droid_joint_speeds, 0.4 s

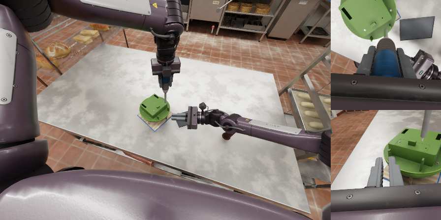R joints 67 42 -111 89 7 37 -122, 469 27 144, 0 98 -22, 100 0 0, 9. L joints 126 13 -128 85 -64 37 -3, 543 85 300, 0 0 -100, 31 -95 0, 34. Torso joints 756. Base. Head 10 55. Camera 129 12 695, 56 10 -82, 17 -98 0

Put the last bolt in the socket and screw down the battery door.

[0.00, 0.00, 0.00, 0.01, 0.00, 0.00, 0.00, 0.91, -0.21, -0.04, 0.01, -0.28, -0.07, -0.07, 0.45, 1.00, 0.000, 0.000, 0.000, 0.000, 0.00, 0.00]
